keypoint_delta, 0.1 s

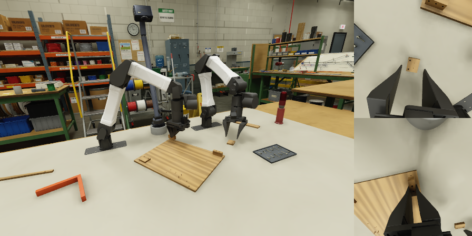R -43 359 766, 1 100 2, 62 -2 78, 13. L 255 359 729, -9 99 -14, -84 0 54, 52. Camera 1161, -2 33 94, 100 5 0

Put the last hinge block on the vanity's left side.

R500502506507499504494499489 L500500500
